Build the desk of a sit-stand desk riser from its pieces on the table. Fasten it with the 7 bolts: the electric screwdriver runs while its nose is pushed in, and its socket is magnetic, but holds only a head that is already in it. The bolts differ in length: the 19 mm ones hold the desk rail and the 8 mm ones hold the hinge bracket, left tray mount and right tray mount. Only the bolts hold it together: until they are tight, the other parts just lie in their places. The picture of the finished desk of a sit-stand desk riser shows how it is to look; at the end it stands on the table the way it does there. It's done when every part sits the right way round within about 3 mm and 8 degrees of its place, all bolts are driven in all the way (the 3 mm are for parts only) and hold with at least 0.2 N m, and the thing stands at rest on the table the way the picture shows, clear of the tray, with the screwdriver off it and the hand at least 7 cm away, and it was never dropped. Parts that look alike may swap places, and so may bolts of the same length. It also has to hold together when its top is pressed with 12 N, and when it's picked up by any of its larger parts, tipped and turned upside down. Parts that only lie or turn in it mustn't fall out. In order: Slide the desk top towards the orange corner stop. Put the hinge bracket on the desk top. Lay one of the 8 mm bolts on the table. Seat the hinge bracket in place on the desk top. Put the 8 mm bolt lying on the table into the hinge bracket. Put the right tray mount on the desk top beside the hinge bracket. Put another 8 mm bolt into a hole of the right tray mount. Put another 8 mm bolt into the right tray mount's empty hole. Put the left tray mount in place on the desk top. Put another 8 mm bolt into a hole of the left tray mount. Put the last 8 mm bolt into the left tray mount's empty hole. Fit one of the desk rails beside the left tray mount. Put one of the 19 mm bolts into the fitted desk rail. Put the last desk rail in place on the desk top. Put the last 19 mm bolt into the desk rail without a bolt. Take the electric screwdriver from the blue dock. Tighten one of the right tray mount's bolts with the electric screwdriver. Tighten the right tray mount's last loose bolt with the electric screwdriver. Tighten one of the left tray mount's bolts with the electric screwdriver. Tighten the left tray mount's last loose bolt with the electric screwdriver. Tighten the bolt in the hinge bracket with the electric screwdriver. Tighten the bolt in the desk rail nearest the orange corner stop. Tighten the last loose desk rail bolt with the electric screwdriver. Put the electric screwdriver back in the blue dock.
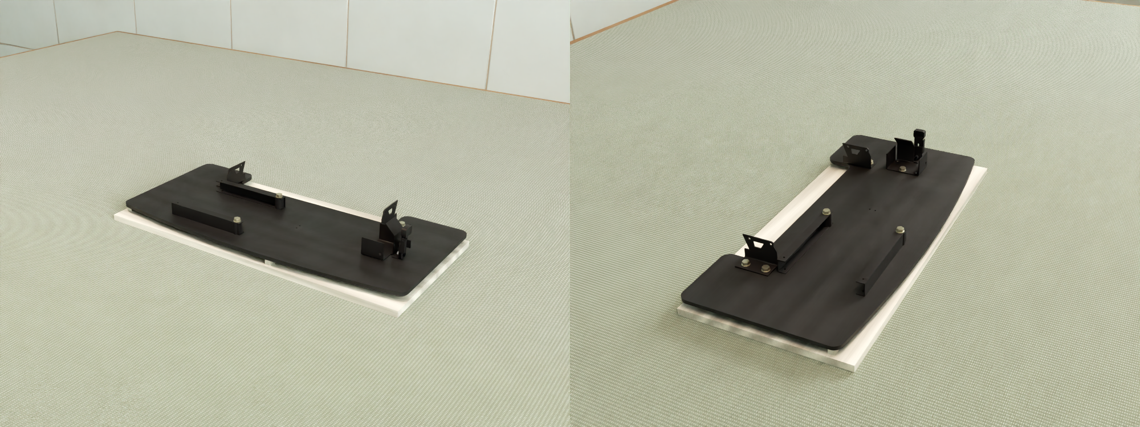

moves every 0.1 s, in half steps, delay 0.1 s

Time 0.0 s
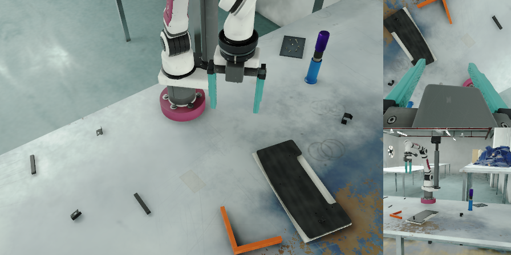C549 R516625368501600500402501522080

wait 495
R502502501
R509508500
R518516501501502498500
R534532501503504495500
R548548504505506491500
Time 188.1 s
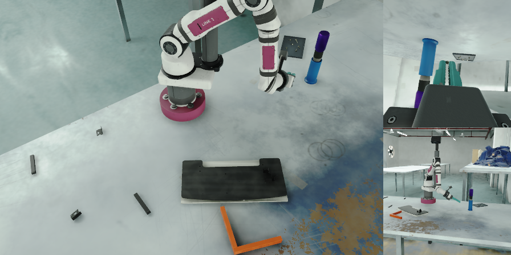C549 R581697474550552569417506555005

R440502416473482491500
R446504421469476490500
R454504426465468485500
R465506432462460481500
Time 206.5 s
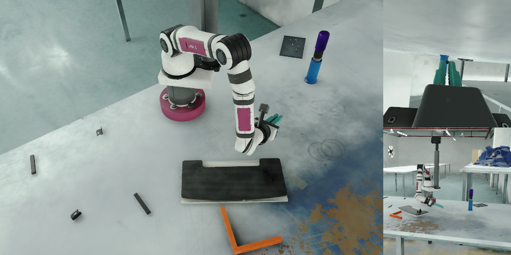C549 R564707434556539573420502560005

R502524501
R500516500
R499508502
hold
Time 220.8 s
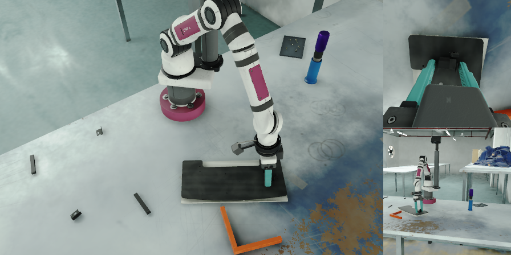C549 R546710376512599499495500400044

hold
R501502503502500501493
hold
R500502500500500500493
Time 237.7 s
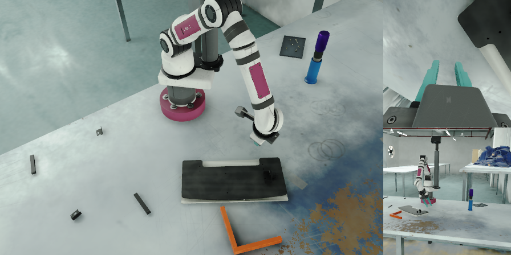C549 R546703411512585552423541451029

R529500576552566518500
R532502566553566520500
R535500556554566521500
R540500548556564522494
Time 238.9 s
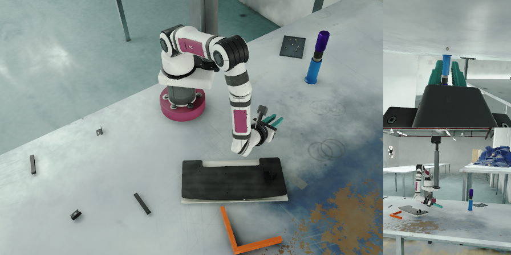C549 R563707432558539571423500563016

R499514497
hold
R500500500
hold
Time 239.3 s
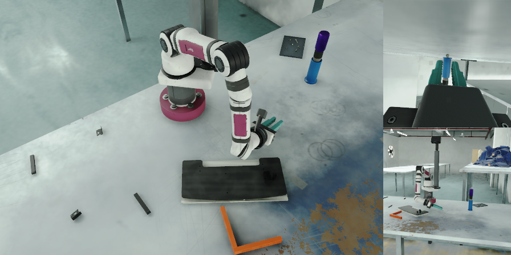C549 R563709432559539571423500564016

hold
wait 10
R502502501
R502506501
R503508504
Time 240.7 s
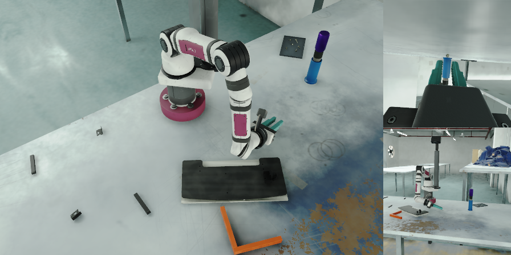C549 R564710432559539571423500564016

R504508505
R504508505
hold
R502504501
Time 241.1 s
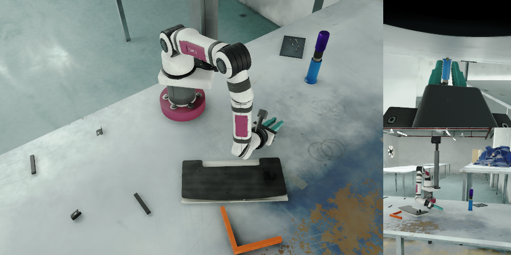C549 R564711433559539571423500564016

R502502501
R501502503
R501502503
R502504501
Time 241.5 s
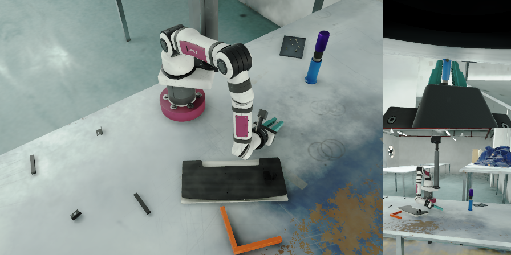C549 R564712433559539571423500564016

R502504501
R502504501
R501504503
hold
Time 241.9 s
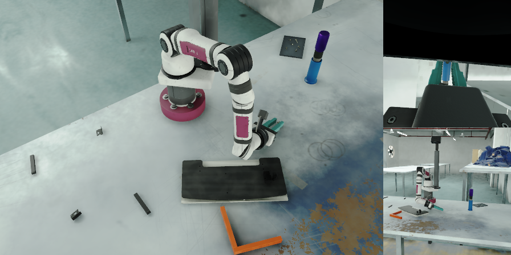C549 R565713434559539571423501564016

R500500500
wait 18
R502500501
hold
hold
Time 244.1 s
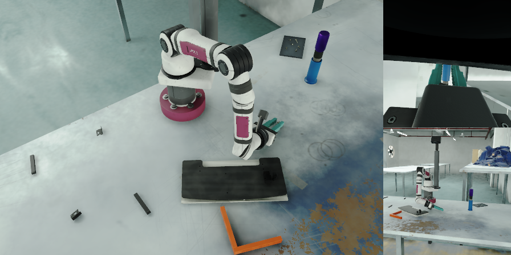C549 R565713434559539571423500564016

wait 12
R500500500500500500484
hold
hold
hold
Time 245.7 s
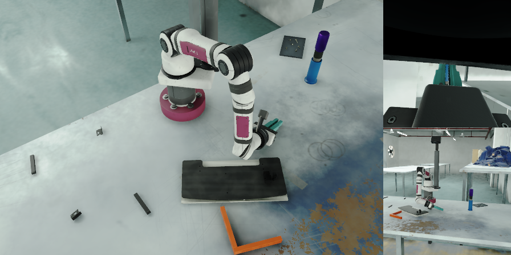C549 R565713434559539571423500564005

hold
hold
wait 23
R500498500
R500488500
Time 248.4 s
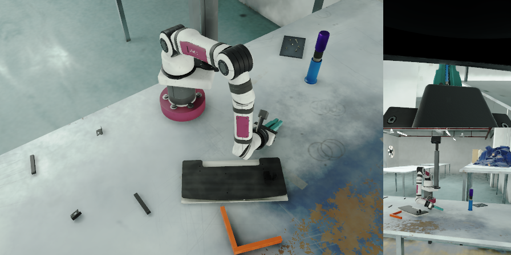C549 R565713434559539571423501564005

R497478501498498499500
R492464498491492495500
R485456494482482492500
R477466487467470486500
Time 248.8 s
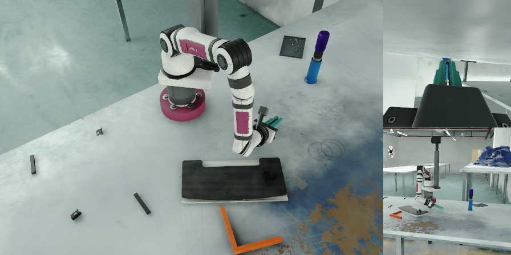C549 R564708434558540571422503562005

R469482482456460480500
R463492472449452476500
R462496462445446476500
R462500453445442476500
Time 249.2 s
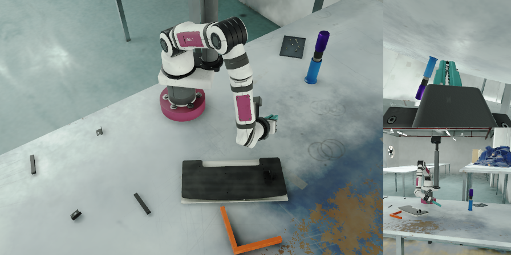C549 R557703429544557570410533530005

R461500446445442476500
R464498438444440478500
R469498430443440479500
R472498423445438480500
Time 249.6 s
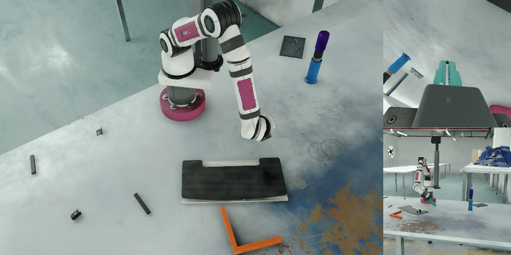C549 R551703419530574560414549483005

R475496417447436484500
R478494412446436486500
R482496410448436487500
R486498407447434488500
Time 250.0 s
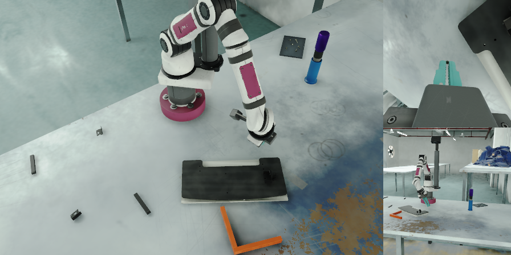C549 R545701399518592536445540427005

R489500405448434491500
R493506411453442494500
R496512422458450497500
R499514444469464498500
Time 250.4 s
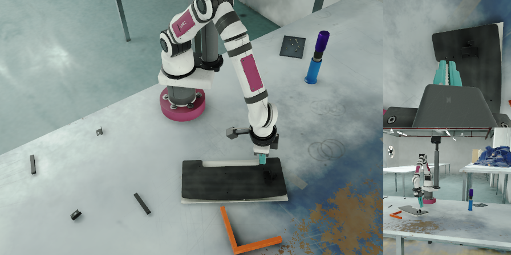C549 R544701383514598513481516403005

R502512464479478500500
R503508483489490499500
R501502494496496500500
hold
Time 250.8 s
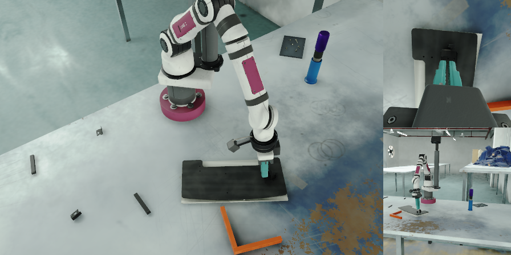C549 R544704375513599500499500400005

R500500500
hold
hold
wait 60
R501502498499500497500
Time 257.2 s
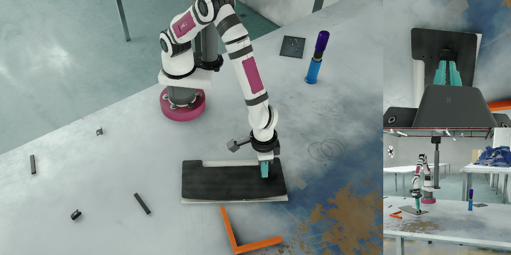C549 R544704375513599499499500400005

R501504498
hold
hold
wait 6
R500506500
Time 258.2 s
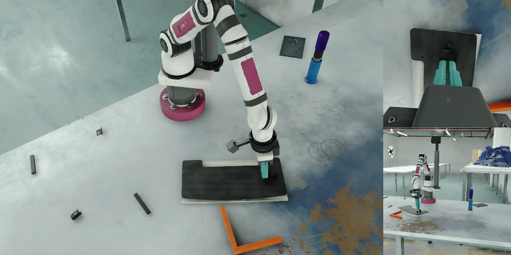C549 R544704375514599499499499400005

R500516500
R500522500503498499500
R500516500
hold
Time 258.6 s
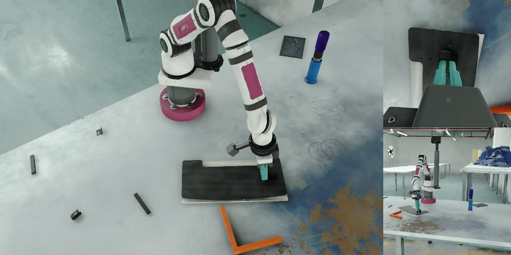C549 R544707375514599501500501400005

hold
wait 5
R500504500
R500510500
R500512500
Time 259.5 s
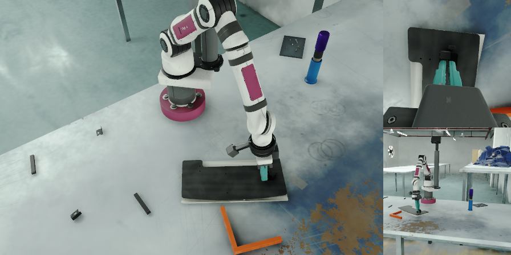C549 R544708375515599500500500400005

hold
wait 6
R500502500500500500515
R500502500500500500504
hold
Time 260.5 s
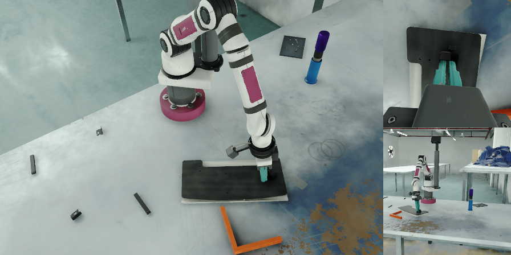C549 R544709375515599501500501400005

hold
hold
hold
hold
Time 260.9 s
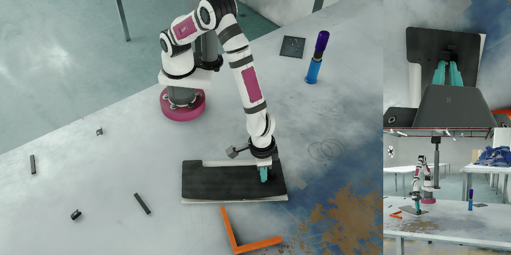C549 R544709375515599501500501400007

hold
hold
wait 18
R491500500
R479500500
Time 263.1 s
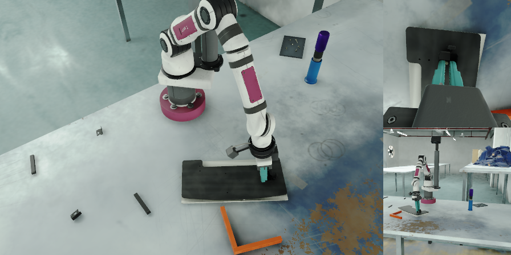C549 R544709375515599501500501400007

R478500499
R488500500
hold
hold
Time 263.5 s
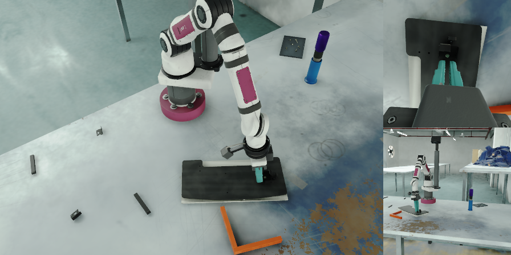C549 R540709375515599500500500400007

hold
hold
hold
hold
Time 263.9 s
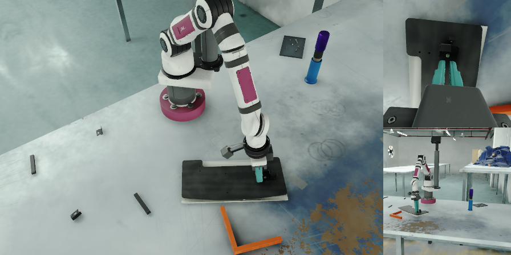C549 R540709375515599500500500400007

hold
hold
hold
hold
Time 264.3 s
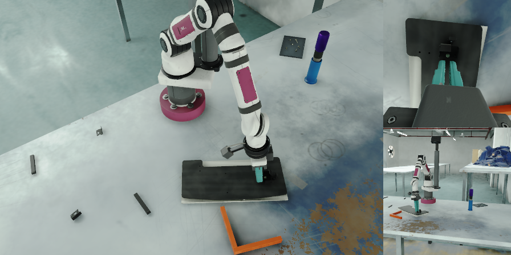C549 R540709375515599501500500400007

hold
hold
hold
hold
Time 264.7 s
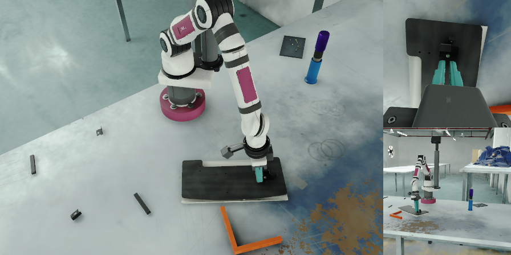C549 R540709375515599501500500400007

hold
hold
hold
hold
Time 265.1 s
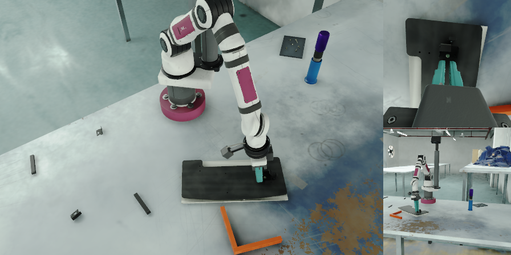C549 R540709375515599501500500400007

hold
hold
hold
hold
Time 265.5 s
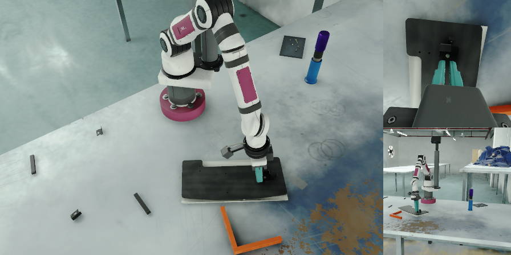C549 R540709375515599501500500400007

hold
hold
hold
hold
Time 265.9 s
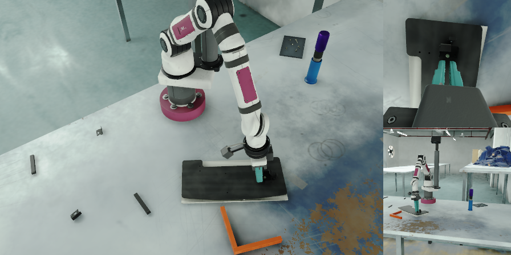C549 R540709375515599501500500400007

hold
hold
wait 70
R498496499
R496482495
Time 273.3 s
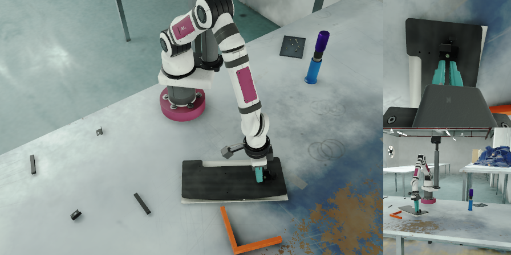C549 R540709375515599501500501400007

R488470489500504500500
R477464476503506499500
R463468463504510497507
R450482451504512497500
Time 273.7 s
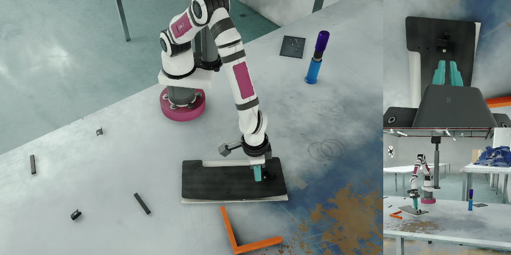C549 R538704372515599501498501400007

R440496443502514497500
R431500443503516495500
R426500444503516495506
R424500448502516497500
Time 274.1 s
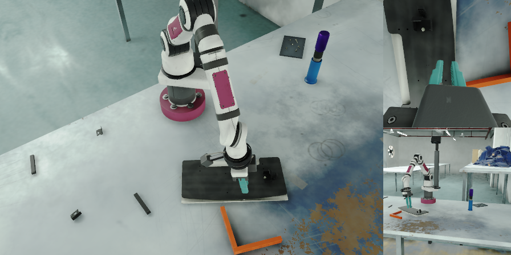C549 R524701360519598502487505401020

R420500450500516496500
R417500451500516496500
R414500454501514494507
R409500458499514493500
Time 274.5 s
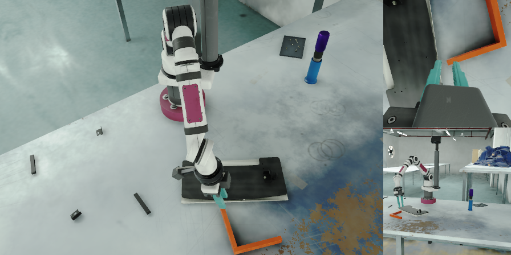C549 R510701351523597501477507403020

R408500464498516495500
R406500468498516495500
R403500473498514495506
R403500477497514494500
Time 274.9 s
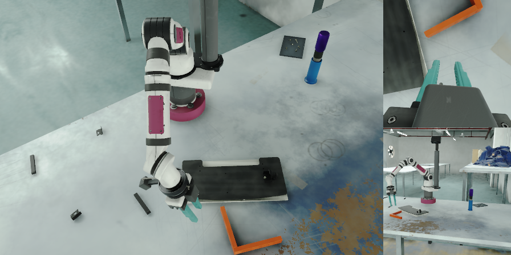C549 R488701342529596498467508406033

R402500482497516494500
R402500486497516494500
R402502491497514494507
R402502495494514494500
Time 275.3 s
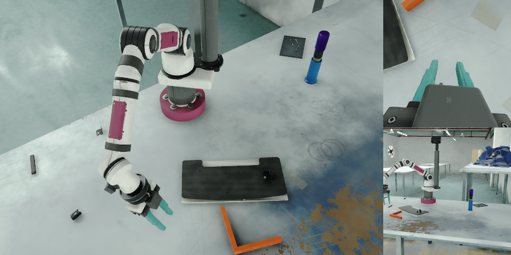C549 R467701338534594493457509410039

R400502499494516494500
R399500505494516494500
R396502510491514495507
R396500513491514495500
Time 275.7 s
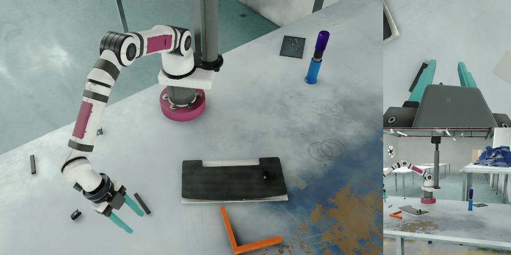C549 R449701338538592486449508414040

R396498517491514495500
R397498524491514495500
R398500530491514495506
R399500533490514497500
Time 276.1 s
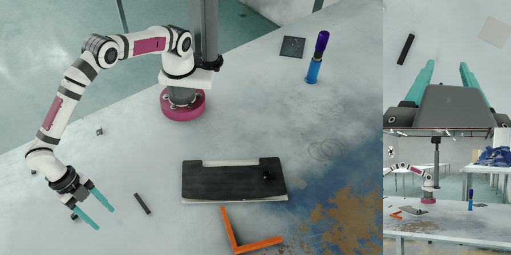C549 R427700342540589476441505419047

R405504534490514497500
R418514536492514498500
R434522532493512501500
R453524522495508502500
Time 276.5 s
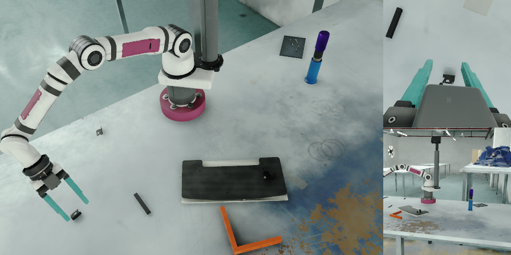C549 R405702350540585466433501426053

R473518512497504501500
R488510505
hold
R500500500
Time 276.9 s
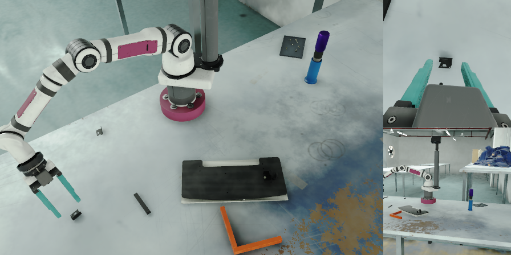C549 R400705353539584463431500428053

hold
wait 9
R500502500
R501508498498500499493
R504514497
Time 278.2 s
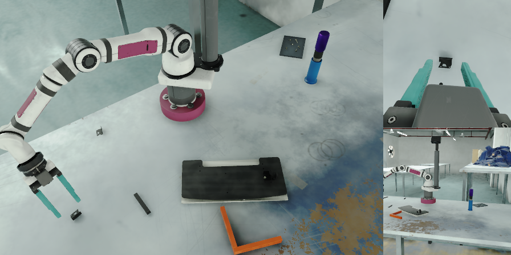C549 R400705353539584463431500428053

R507520495500500500500
R510524494
R510524494500500500493
R507518495
